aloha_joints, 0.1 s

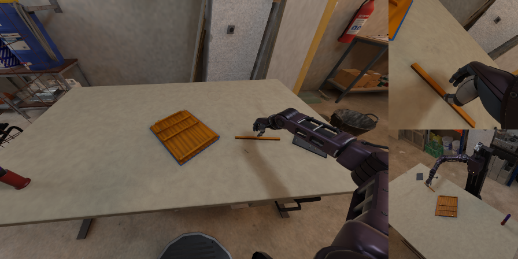R joints 67 65 -79 82 67 -45 24, 567 -374 49, 0 0 -100, 100 -1 0, 27, tips 13 19 104, 17 59 106, 3 58 105, -10 59 102, -23 60 92. Torso joints 583. Base. Head -5 45. Camera 131 -10 546, 70 -6 -71, -9 -100 0
[1.176, 1.134, -1.374, 1.426, 1.174, -0.778, 0.422, 0.33, 0.013, 0.019, 0.104, 0.017, 0.059, 0.106, 0.003, 0.058, 0.105, -0.010, 0.059, 0.102, -0.023, 0.060, 0.092, 0.583, 0.000, 0.000, 0.000, -0.091, 0.794]

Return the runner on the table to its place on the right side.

[1.177, 1.135, -1.373, 1.428, 1.175, -0.781, 0.421, 0.34, 0.013, 0.019, 0.105, 0.018, 0.059, 0.105, 0.003, 0.059, 0.105, -0.010, 0.060, 0.102, -0.023, 0.062, 0.092, 0.583, 0.000, 0.000, 0.000, -0.092, 0.794]
